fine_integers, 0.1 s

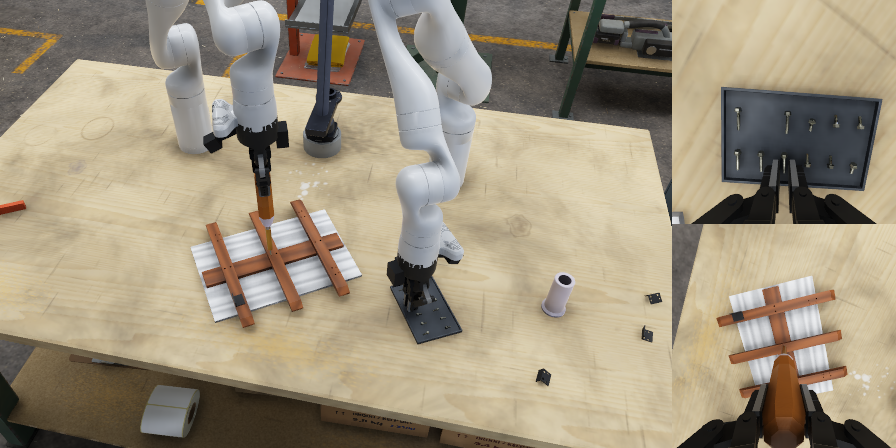R 421 -14 242, 0 0 -100, -93 -36 0, 30. L 479 296 31, 0 0 -100, 83 56 0, 8. Camera 1254 307 1014, -69 -15 -71, -21 98 0
42056,-1438,24160,-25901,17691,22,3047,47910,29624,3112,-14694,-27760,-54,800

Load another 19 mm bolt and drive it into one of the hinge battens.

42056,-1439,24060,-25892,17688,22,0,47910,29624,2912,-14696,-27764,-51,900
